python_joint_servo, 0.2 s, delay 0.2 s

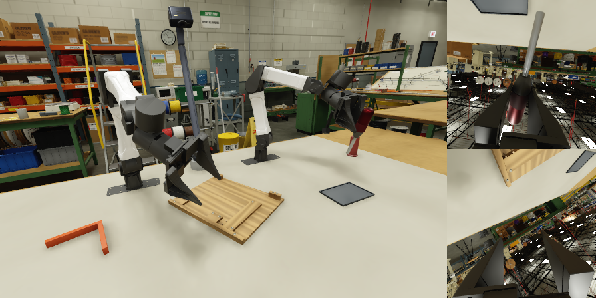R joints 14 7 108 9 63 10, 487 -111 921, 61 61 -50, -47 79 39, 75. L joints -40 -12 118 14 48 -28, 416 471 968, 92 -11 -38, 15 98 9, 35. Camera 891 -222 1161, -88 34 -33, 38 93 -5
right.servo_j([0.236, 0.118, 1.878, 0.165, 1.102, 0.178])
right.gripper.move(0.075)
left.servo_j([-0.702, -0.202, 2.060, 0.253, 0.830, -0.483])
left.gripper.move(0.035)

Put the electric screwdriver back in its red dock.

right.servo_j([0.136, 0.059, 1.833, 0.536, 1.287, 0.106])
left.servo_j([-0.906, -0.159, 2.096, 0.020, 0.830, -0.342])
left.gripper.move(0.025)
